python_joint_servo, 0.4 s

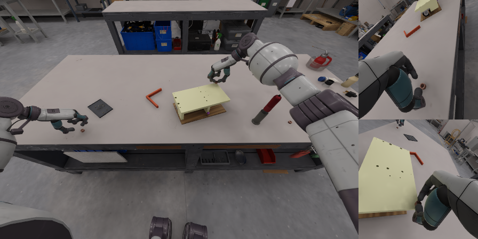R joints 98 25 -60 53 96 -79 -68, 905 -138 107, 0 -1 -100, 4 100 -1, 3, tips 24 41 133, 27 74 135, 8 55 79. L joints 6 51 34 102 85 -78 -52, 490 616 32, 0 0 -100, -75 66 0, 16, tips 24 -32 133, 26 -84 135, 9 -54 93. Torso joints 416. Base. Head 8 54. Camera 216 10 598, 58 8 -81, 14 -99 0
right.servo_j([1.712, 0.441, -1.050, 0.927, 1.676, -1.383, -1.180])
right.gripper.move(0.003)
right.move_thumb(0.024, 0.041, 0.133)
right.move_index(0.027, 0.074, 0.135)
right.move_middle(0.008, 0.055, 0.079)
left.servo_j([0.105, 0.894, 0.601, 1.784, 1.484, -1.370, -0.909])
left.gripper.move(0.016)
left.move_thumb(0.024, -0.032, 0.133)
left.move_index(0.026, -0.084, 0.135)
left.move_middle(0.009, -0.054, 0.093)
torso.move(0.416)
base.move(0.000, 0.000, 0.000)
head.move(0.140, 0.942)

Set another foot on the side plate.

right.servo_j([1.706, 0.439, -1.050, 0.926, 1.673, -1.378, -1.183])
right.gripper.move(0.000)
right.move_thumb(0.025, 0.046, 0.131)
right.move_index(0.028, 0.069, 0.133)
right.move_middle(0.008, 0.056, 0.079)
left.servo_j([0.105, 0.876, 0.575, 1.772, 1.468, -1.346, -0.929])
head.move(0.138, 0.942)
